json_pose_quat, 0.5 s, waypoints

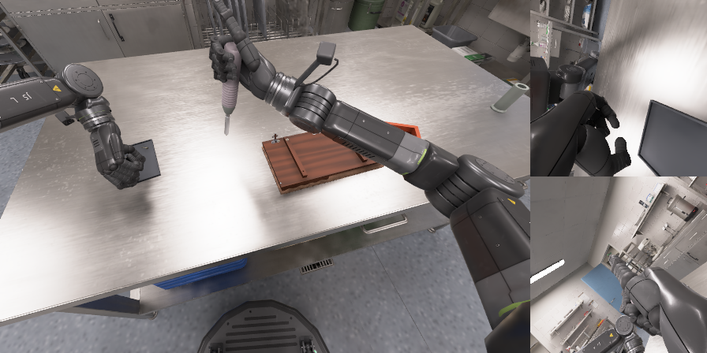R 538 83 314, -25 94 22, 95 19 26, 0, tips 65 95 80, 22 34 66, 5 31 60, -11 28 55, -27 36 70. L 498 280 39, 4 -50 -86, 99 -9 10, 6, tips 18 -32 107, 18 -62 108, 6 -43 74, -10 -41 65, -22 -40 59. Base. Camera 159 -4 488, 58 -5 -82, -6 -100 1
{"right": {"position": [0.538, 0.083, 0.314], "rotation": [0.551, -0.312, -0.541, -0.554], "gripper": 0.000, "thumb": [0.065, 0.095, 0.080], "index": [0.022, 0.034, 0.066], "middle": [0.005, 0.031, 0.060], "ring": [-0.011, 0.028, 0.055], "little": [-0.027, 0.036, 0.070]}, "left": {"position": [0.498, 0.280, 0.039], "rotation": [0.208, 0.723, 0.640, -0.157], "gripper": 0.006, "thumb": [0.018, -0.032, 0.107], "index": [0.018, -0.062, 0.108], "middle": [0.006, -0.043, 0.074], "ring": [-0.010, -0.041, 0.065], "little": [-0.022, -0.040, 0.059]}, "base": [0.000, 0.000, 0.000]}

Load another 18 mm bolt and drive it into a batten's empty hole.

{"right": {"position": [0.591, 0.009, 0.291], "rotation": [0.463, -0.464, -0.494, -0.571], "thumb": [0.064, 0.096, 0.080], "index": [0.022, 0.035, 0.061], "middle": [0.005, 0.035, 0.056], "ring": [-0.012, 0.031, 0.052], "little": [-0.027, 0.037, 0.066]}, "left": {"position": [0.550, 0.321, 0.046], "rotation": [0.067, 0.832, 0.549, -0.046], "thumb": [0.018, -0.033, 0.107], "little": [-0.021, -0.039, 0.060]}}
